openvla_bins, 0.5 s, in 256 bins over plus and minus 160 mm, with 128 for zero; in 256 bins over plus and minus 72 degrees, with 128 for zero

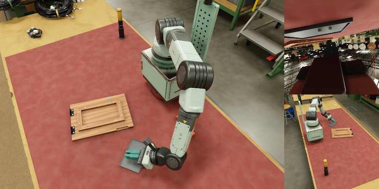R -58 268 928, -85 10 52, -30 72 -63, 6. Camera 1690, -1 -65 -76

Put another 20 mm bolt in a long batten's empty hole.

106 62 150 115 161 117 0
